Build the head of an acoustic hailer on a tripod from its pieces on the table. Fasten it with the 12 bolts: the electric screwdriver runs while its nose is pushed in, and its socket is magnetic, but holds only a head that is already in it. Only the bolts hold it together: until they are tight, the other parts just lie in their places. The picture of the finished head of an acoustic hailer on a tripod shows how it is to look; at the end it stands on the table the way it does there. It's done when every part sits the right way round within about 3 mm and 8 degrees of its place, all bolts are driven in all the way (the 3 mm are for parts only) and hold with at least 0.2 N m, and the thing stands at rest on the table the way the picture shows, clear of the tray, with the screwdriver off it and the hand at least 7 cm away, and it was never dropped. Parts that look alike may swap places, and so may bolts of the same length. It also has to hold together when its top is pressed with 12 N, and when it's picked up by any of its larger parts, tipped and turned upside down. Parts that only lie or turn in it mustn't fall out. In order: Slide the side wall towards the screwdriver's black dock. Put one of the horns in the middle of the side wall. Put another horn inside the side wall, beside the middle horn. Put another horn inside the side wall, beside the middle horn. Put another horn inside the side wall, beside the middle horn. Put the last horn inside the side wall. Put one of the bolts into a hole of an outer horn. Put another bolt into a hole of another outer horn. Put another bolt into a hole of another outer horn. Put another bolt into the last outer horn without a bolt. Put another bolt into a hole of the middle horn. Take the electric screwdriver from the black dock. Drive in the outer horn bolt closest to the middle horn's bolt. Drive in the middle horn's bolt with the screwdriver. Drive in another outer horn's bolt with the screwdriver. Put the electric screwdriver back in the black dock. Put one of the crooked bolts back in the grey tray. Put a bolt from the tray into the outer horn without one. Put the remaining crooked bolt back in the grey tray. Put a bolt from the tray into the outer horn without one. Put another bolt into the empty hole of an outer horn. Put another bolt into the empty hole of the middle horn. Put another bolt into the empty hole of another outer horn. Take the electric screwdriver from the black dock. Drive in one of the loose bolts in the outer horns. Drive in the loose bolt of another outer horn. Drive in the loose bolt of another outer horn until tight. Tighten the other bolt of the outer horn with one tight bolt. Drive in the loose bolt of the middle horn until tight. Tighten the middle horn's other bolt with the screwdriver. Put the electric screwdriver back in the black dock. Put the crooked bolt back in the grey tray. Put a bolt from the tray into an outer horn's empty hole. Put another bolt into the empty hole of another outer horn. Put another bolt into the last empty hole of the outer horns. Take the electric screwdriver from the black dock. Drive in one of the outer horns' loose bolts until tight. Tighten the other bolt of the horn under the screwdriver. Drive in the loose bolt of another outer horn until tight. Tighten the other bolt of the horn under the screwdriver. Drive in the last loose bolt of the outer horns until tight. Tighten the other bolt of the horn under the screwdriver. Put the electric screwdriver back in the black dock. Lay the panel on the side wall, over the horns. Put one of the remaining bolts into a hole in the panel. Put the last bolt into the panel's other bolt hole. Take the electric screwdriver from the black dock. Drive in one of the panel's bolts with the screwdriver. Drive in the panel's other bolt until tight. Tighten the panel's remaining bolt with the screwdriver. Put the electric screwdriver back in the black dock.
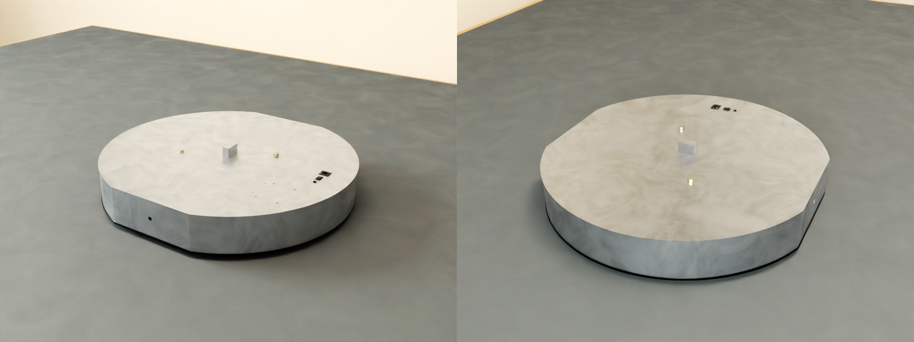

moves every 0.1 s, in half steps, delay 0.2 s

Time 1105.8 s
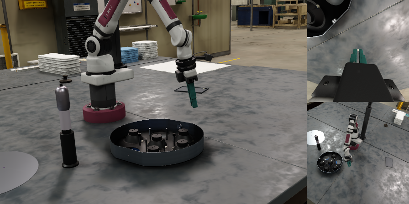C516 R533589558516597520475484596006

R509506620515452487500
R511506620515454485500
R511504620517454485500
R511504620517454485500
R511504620519454485500
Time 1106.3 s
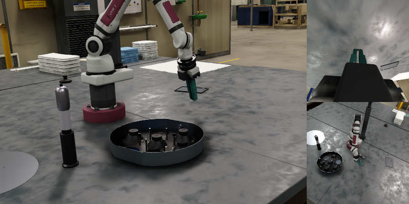C516 R536591588515592537437480575006

R509506620521456487500
R507504622523458487500
R509502624523458487500
R511502622525460486500
R511502620527462486500
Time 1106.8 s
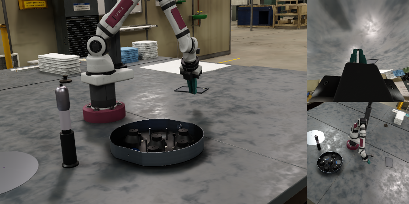C516 R538592619507583555412480542006

R511502620527464486500
R507502620529466486500
R505502618531470488500
R505502618533472490500
R507504616533474490500
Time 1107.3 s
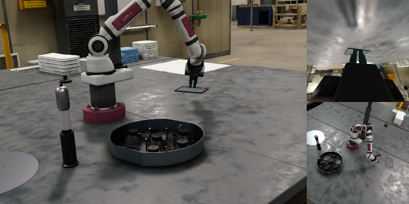C516 R541592650495569572401485507006

R509508614534478492500
R510516608532482494500
R509526590528488494500
R506534570526492496500
R502538542518494497500
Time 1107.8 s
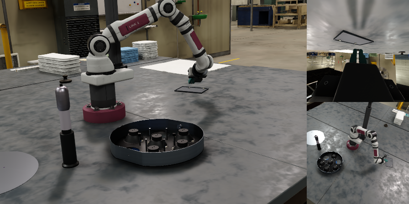C516 R543595679482549585402492483006

R501538522512496497500
R500530508
R498524502
R498514500
R500506500500502500500
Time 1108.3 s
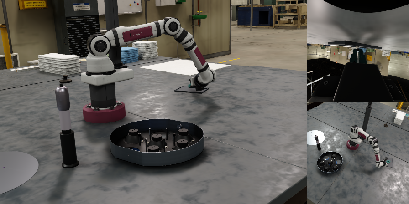C516 R543603687478539590403496478006

hold
hold
hold
R500500500500500500506
hold
hold
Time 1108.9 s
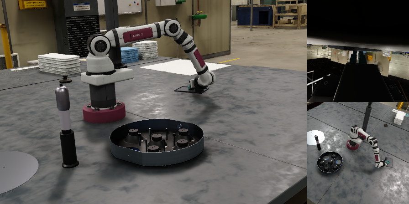C516 R543604687479539590402496479006

hold
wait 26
R500498500
R500488500
R500480500500500500503
R500482500500502500500
